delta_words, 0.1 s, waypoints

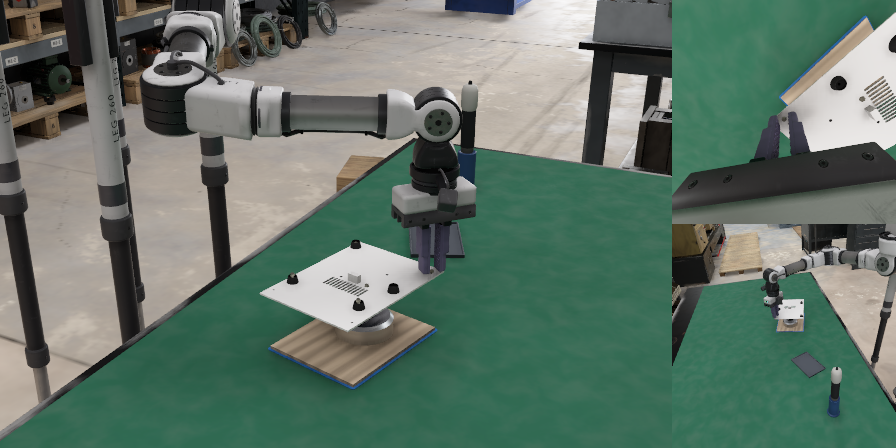R 135 555 1120, 1 100 0, -95 1 -32, 14. Base. Camera 670, 0 40 92, 100 1 0

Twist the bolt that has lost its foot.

R down 2 cw 28 B500500500
